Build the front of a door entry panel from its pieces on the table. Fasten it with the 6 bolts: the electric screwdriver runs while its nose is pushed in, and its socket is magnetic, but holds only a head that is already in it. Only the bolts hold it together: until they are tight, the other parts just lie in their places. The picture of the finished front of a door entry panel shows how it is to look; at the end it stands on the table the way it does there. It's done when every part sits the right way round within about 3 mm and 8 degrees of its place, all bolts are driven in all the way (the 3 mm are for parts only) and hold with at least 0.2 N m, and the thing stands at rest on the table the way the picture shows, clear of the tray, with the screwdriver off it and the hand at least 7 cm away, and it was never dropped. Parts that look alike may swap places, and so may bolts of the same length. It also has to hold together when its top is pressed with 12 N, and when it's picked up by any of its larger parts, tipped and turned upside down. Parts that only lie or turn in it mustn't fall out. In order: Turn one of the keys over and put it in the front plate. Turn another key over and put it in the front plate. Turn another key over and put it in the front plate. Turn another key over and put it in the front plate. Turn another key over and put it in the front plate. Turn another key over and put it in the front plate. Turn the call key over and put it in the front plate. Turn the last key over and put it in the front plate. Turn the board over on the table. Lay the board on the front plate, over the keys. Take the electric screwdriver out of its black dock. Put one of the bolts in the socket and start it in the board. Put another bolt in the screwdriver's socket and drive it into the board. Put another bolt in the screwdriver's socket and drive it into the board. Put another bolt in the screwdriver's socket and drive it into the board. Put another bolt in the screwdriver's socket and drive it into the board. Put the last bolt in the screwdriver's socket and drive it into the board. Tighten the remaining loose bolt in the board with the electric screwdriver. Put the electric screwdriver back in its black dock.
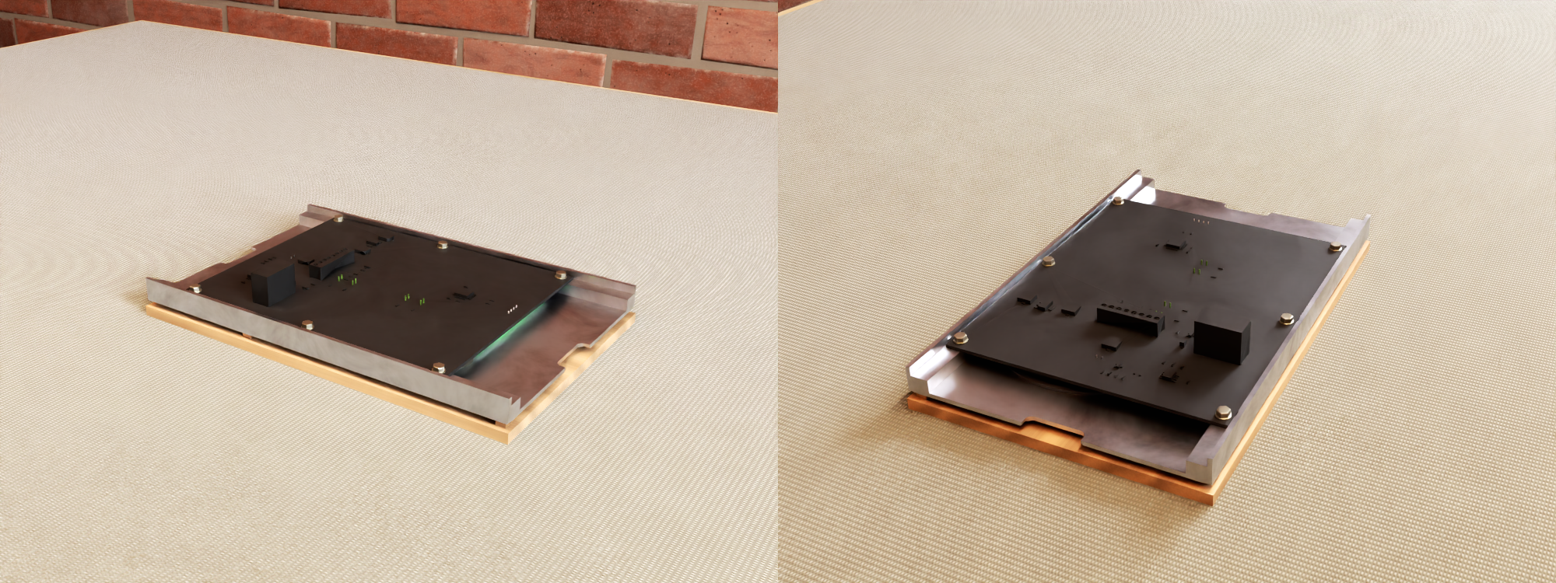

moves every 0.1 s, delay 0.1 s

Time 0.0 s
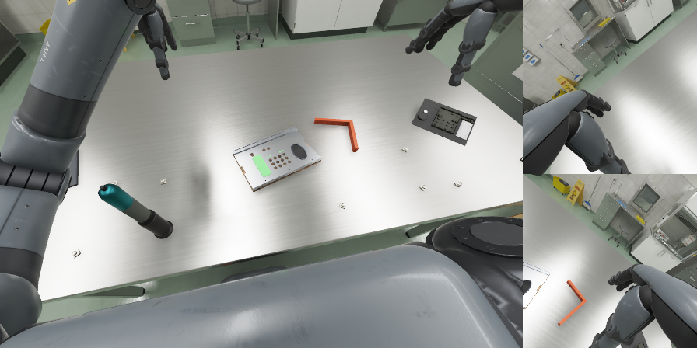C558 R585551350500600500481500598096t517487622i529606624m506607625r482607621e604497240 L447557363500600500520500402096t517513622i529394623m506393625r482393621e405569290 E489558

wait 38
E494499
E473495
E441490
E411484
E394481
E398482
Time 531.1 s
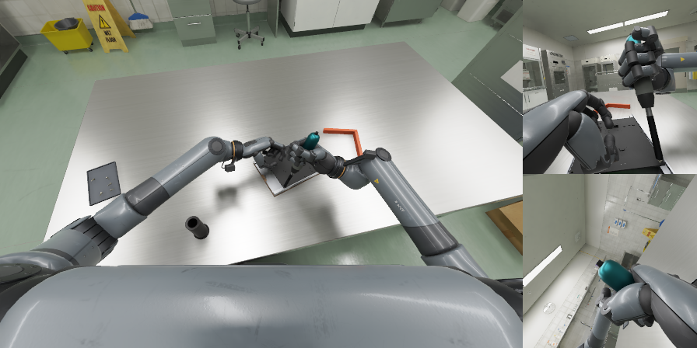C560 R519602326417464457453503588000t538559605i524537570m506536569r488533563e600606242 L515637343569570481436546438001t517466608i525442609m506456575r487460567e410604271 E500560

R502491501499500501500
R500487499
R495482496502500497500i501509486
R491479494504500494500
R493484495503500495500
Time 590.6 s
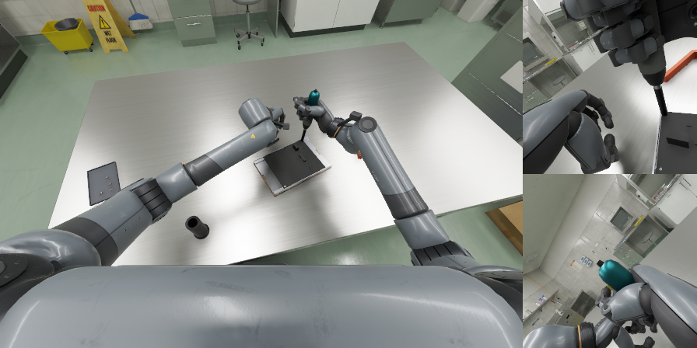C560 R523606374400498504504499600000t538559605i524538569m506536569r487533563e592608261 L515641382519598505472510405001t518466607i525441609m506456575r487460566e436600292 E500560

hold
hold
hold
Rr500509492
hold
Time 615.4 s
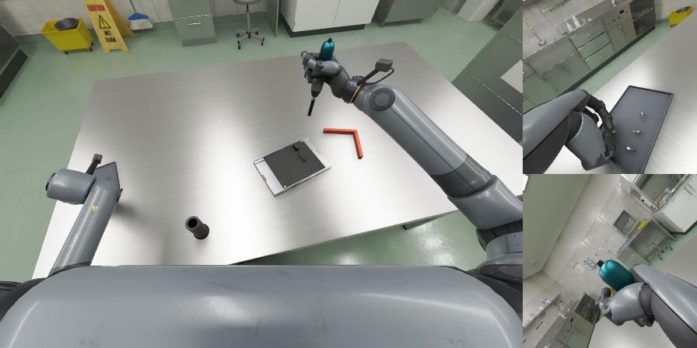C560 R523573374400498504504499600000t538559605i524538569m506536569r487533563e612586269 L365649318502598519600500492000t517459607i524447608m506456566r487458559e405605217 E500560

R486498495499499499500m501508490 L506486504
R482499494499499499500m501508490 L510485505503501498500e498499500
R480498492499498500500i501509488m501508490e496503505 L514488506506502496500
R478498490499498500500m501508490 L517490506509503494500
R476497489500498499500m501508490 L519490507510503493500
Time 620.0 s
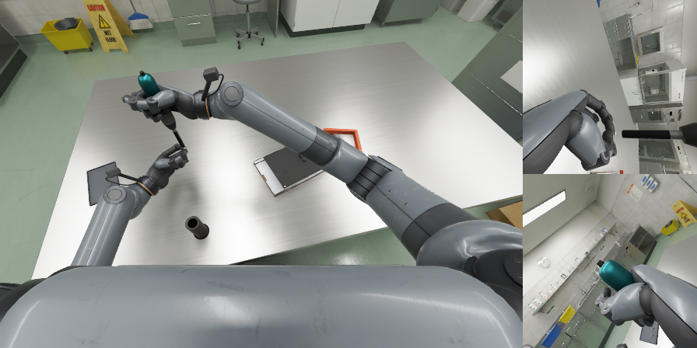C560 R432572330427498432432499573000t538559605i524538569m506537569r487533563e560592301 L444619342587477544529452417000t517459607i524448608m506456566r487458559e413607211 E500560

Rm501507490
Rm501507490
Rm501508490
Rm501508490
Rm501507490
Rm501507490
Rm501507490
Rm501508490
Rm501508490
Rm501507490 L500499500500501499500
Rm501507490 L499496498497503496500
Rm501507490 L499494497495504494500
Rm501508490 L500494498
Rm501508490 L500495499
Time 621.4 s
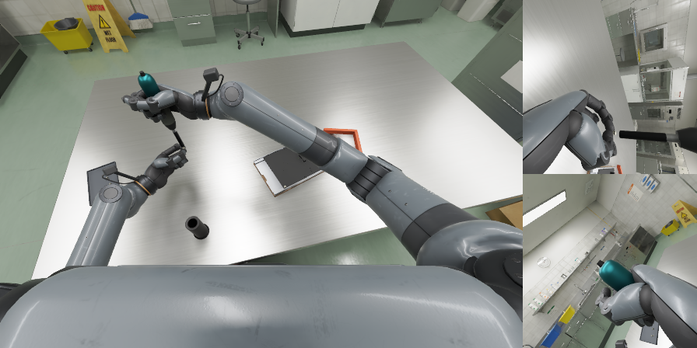C560 R432572330427498432432499573000t538559605i524538569m506537569r487533563e560592301 L444617341587474541523447418000t517459607i524448608m506456566r487458559e411606211 E500560

Rm501507490 L500496500
Rm501507490 L500497500
Rm501507490 L501498500500500499500
R500499500m501507490
Rm501507490
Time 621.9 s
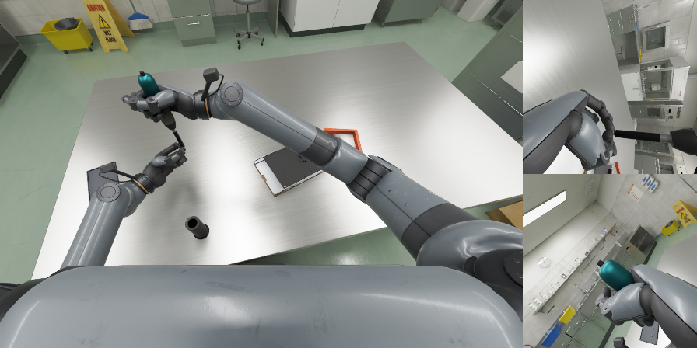C560 R432572330427498432432499573000t538559605i524538569m506536569r487533563e560591301 L444616341587473541522447418000t517459607i524448608m506456566r487458559e411606211 E500560

Rm501508490
Rm501508490 Lt502498500
Rm501507490
Rm501507490 Li500503497
R501499500500500500500m501507490 L501499500500500501500
Rm501507490 L501499500499500502500
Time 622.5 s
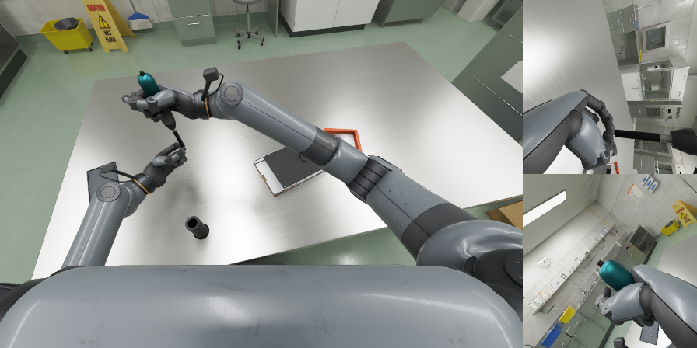C560 R432572330427498432432499573000t538559605i524538569m506536569r487533563e560591301 L444616341587473541522447418000t518459607i524448609m506456566r487458559e411606211 E500560

R500500499m501507490 L501499500498499503500
Rm501508490 L500499500497499505500
Rm501508490 L500499499496499507500
Rm501507490 L500498499496500508500
Rm501507490 L500498499497500507500e489492500
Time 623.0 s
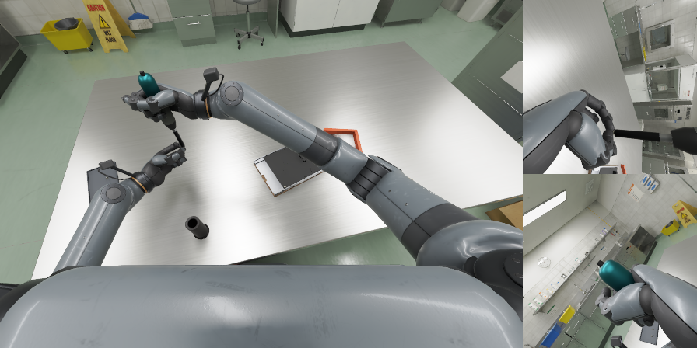C560 R432572330427498432432499573000t538559605i524538569m506537569r487533563e560591301 L444616341589484543528445422000t518459607i524447608m506456566r487458559e405602211 E500560

Rm501507490
Rm501508490 L500499500
Rm501508490
Rm501507490
Rm501507490
Rm501507490 L500500499500501499500
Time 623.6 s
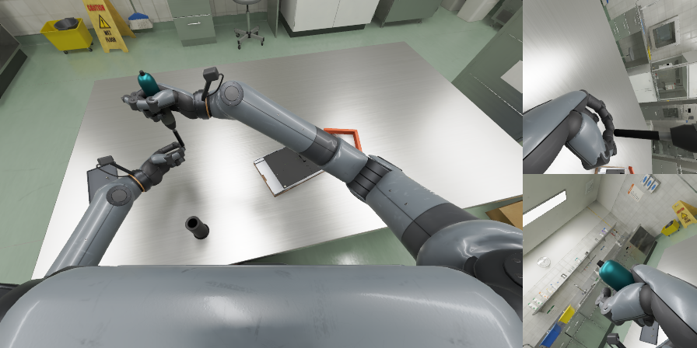C560 R432572330427499432432499573000t538559605i524538569m506536569r487533563e560591301 L444616341589489544531444423000t518459607i524447608m506456566r487458559e404601211 E500560

Rm501508490 L500502499502503495500
Rm501508490 L500503500503508492500
Rm501507490 L500502502504514491500
Rm501507490 L500499502504515492500
Rm501507490 L500498501502509496500
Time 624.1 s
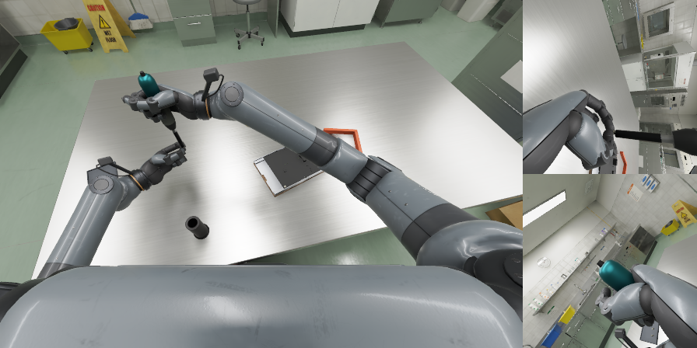C560 R432572330427498432432499573000t538559605i524538569m506536569r487533563e561592301 L444616341593475527510446416000t518459607i524447608m506456566r487458559e405605217 E500560

Rm501508490 L500498500501504499500
Rm501508490
Rm501507490 L501498499500500501500
Rm501507490
Rm501507490 L501499500499499503500
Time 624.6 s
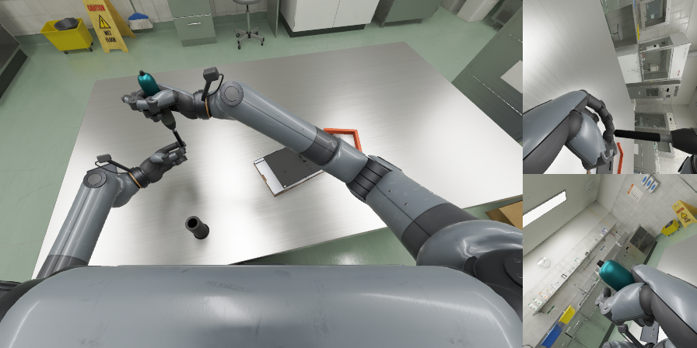C560 R432572330427498432432499573000t538559605i524538569m506536569r487533563e560591301 L444616341594474524507447416000t518459607i524447608m506456566r487458559e405605218 E500560

Rm501508490 L501499500498499507500
Rm501508490r500510492 L500498500497500509500
Rm501507490r500510492 L499498499497500509500
Rm501507490r500509492 L499498499498499507500
Rm501507490r500509492 L500499499
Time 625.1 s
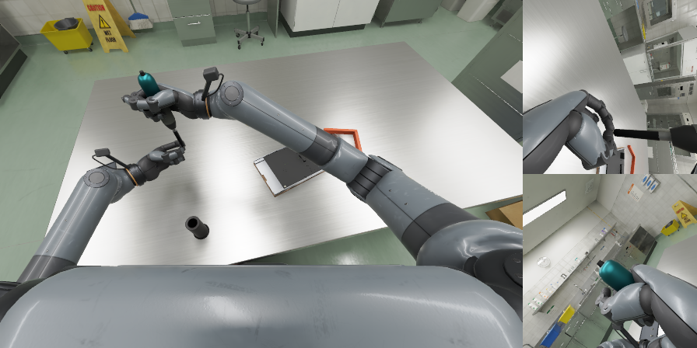C560 R432572330427499432432499573000t538559605i524538569m506536569r487533563e561591301 L444616341596489526515444418000t518459607i524447608m506456566r487458559e398599218 E500560

Rm501508490r500509492
Rm501508490 Lt501498499
Rm501507490r500509492
Rm501507490r500509492
Rm501507490r500509492 L500500500500502497500
Rm501508490r500509492 L500501500501504494500
Rm501508490r500509492 L500502501502509491500
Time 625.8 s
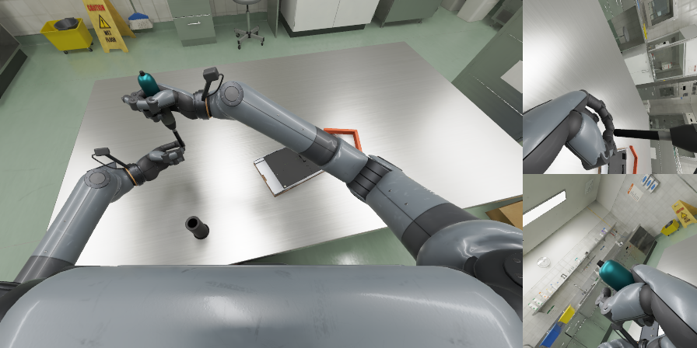C560 R432572330427498432432499573000t538559605i524538569m506537569r487533563e560591301 L444616341596486524512444418000t518459607i524447608m506456566r487458559e399601219 E500560

Rm501507490r500509492 L500501501503515490500
Rm501507490r500509492 L500500501502514492500
Rm501507490r500509492 L500499501501508497500
Rm501508490r500509492
Rm501508490r500509492 L501499499500501500500
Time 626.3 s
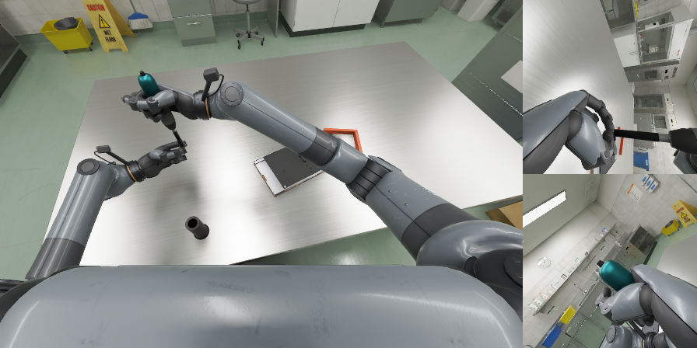C560 R432572330427498432432499573000t538559605i524538569m506537569r487533563e560592301 L444616340596474506491447416000t518459607i524447608m506456566r487458559e401605227 E500560

Rm501507490r500509492 L501499499500500501500
Rm501507490r500509492 L501499500
Rm501507490r500509492 L501499500499499504500
Rm501508490r500509492 L501498500499499507500
Rm501508490r500509492 L500498499499500509500
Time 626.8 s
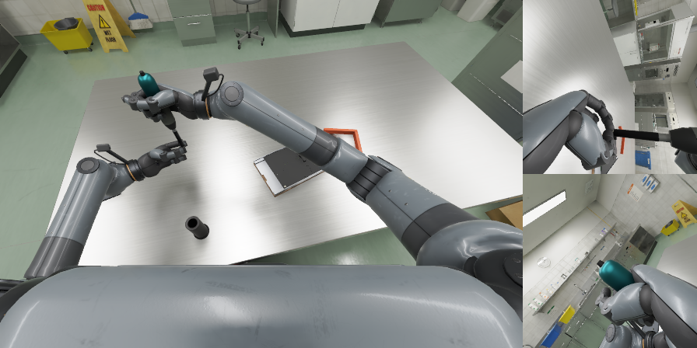C560 R432572330427498432432499573000t538559605i524538569m506536569r487533563e561591301 L444616340597478506493446416000t518459607i524447608m506456566r487458559e399603226 E500560

Ri501508486m501507490r500509492 L500499499499500510500
Rm501507490r500509492 L500499499499499507500
Rm501507490r500509492 L500499500
Rm501508490r500509492
Rm501508490r500509492
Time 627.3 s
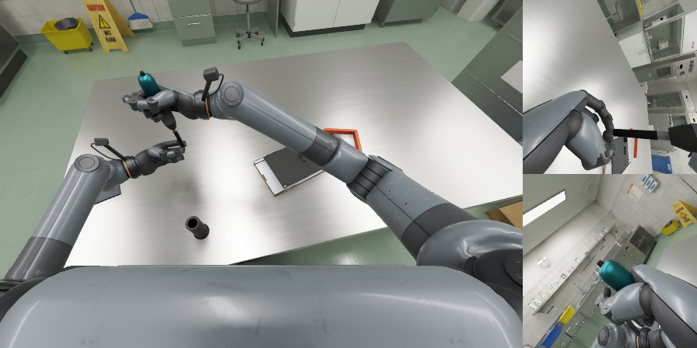C560 R432572330427498432432499573000t538559605i524538569m506536569r487533563e561591301 L444616341599489508500444417000t518459607i524447608m506456566r487458559e396600226 E500560

Rm501508490r500509492
Rm501508490r500509492
Rm501508490 L500499499500499501500
Rm501508490 L500499498500498502500i500504498
Rm501508490
Rm501508490
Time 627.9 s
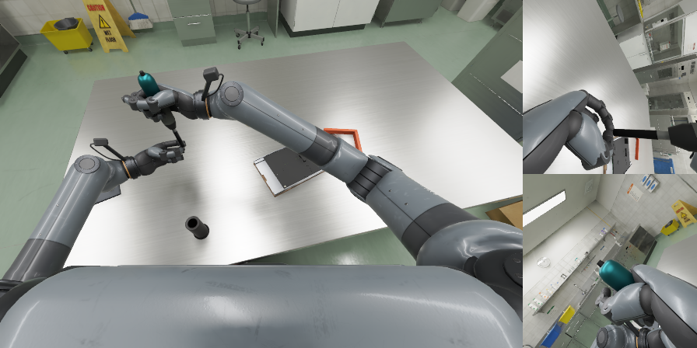C560 R432572330427498432432500573000t538559605i524538569m506536569r487533563e561591301 L444616340599491509503444417000t518459607i524447608m506456566r487458559e396599224 E500560

Rm501508490 L501499500
Rm501508490
Rm501508490
Ri501509487m501508490 L500500500500501498500
Ri501509487m501508490 L500502500501504494500
Rm501508490 L501503501501509490500
Rm501508490 L501502502500514489500
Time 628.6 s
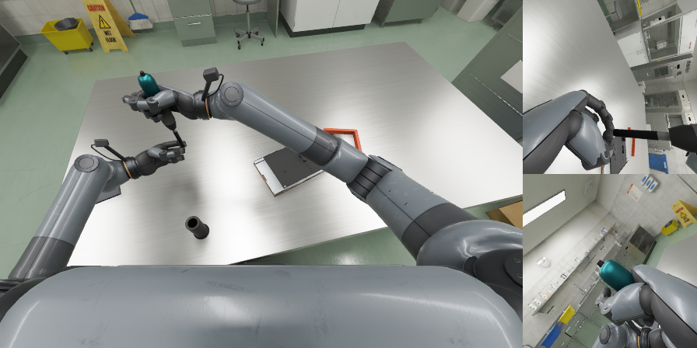C560 R432572330427498432432500573000t538559605i524538569m506536569r487533563e561592301 L444616340598482503492445417000t518459607i524448608m506456566r487458559e398602228 E500560

Rm501508490 L500501502500515491500
Rm501508490 L499500501500511495500
Ri501509487m501508490
Ri501509487m501508490 L500499499
Ri501509487m501508490 L501498499
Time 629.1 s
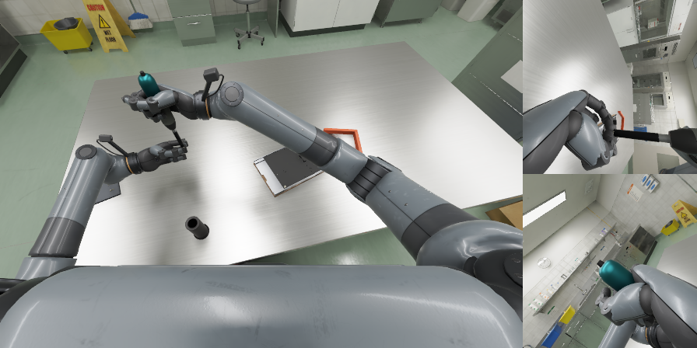C560 R432572330427498432432499573000t538559605i524538569m506536569r487533563e560592301 L444616340596474487475446420000t518459607i524448608m506456566r487458559e399604236 E500560

Ri501509487m501508490 L502499499501500501500
Ri501509487m501508490 L501499500501500503500
Ri501509487m501508490r500510492 L501499500500499506500
Ri501509487m501508490r500510492 L501498499500499509500
Ri501509487m501508491r500510492 L500498499501500509500
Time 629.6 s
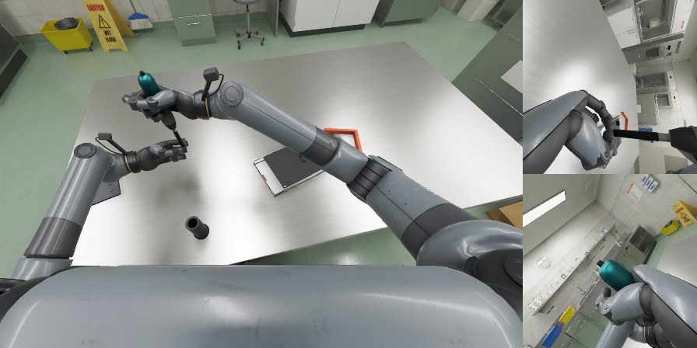C560 R432572330427498432432500573000t538559605i524538569m506537569r487533563e561591301 L444616340598484488481445419000t518459607i524448608m506456566r487458559e397602235 E500560

Ri501509487m501508491r500510492 L500498499501500508500
Ri501509487m501508490r500510492
Ri501509487m501507490r500510492
Ri501509487m501507490r500510492
Ri501509487m501507490r500510492
Ri501509487m501507490r500510492
Ri501509487m501508490r500510492 Lt501498499i500503498
Ri501509487m501508490r500510492 Lt501499500i500502499
Ri501509487m501507490r500510492 L500500500m500500501r500500501
Ri501509487m501507490r500510492 L500502500m500500502r500501502
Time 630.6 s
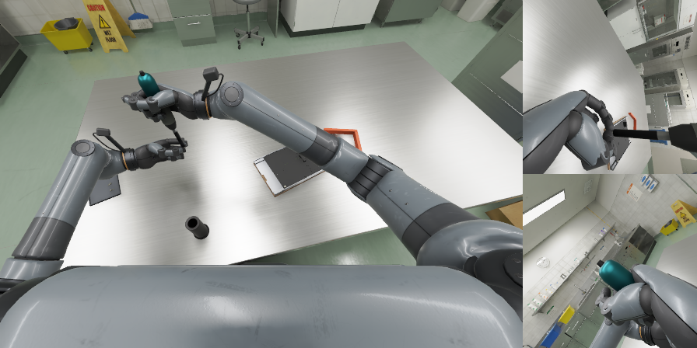C560 R432572330427498432432500573000t538559605i524538569m506537569r487533563e561591301 L444616340599489488484444419000t517459607i524448608m506456566r487458559e395600235 E500560

Ri501509487m501507490r500509492 L500504500i500501499m500500502
Ri501509487m501508490r500509492 L500507500m500500502r500501502
Ri501509487m501508490 L500509499t500499500m500500502
Ri501509487m501507490 L500508500
Ri501509487m501507490 L500506500m500500501r500500501
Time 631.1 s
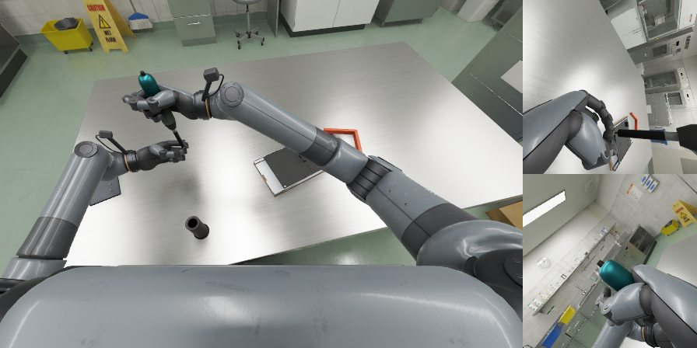C560 R432572330427498432432499573000t538559605i524538569m506537569r487533563e560592301 L444619340599489488484444419000t518459607i524448608m506456569r487459561e396601235 E500560

Ri501509487m501507490r500509492 Lm500500501
Ri501509487m501508490r500509492 L500498500r500500501
Ri501509487m501508490r500509492
Ri501509487m501507490r500509492
Ri501509487m501507490r500509492
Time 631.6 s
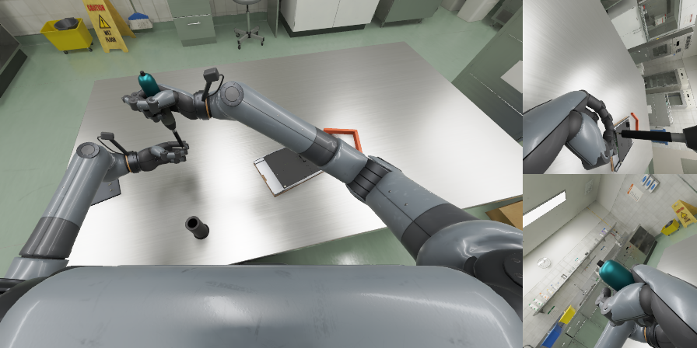C560 R432572330427498432432499573000t538559605i524538569m506537569r487533563e560592301 L444620340599489488484444419000t518459607i524448608m506456570r487459563e396601236 E500560

Ri501509487m501507490r500509492
Ri501509487m501508490r500509492
Ri501509487m501508490r500509492
Ri501509487m501507490r500509492
Ri501509487m501507490r500509492
Ri501509487m501507490r500509492
Rm501508490r500509492
Rm501508490r500509492
Rm501507490r500509492 Lm500500501
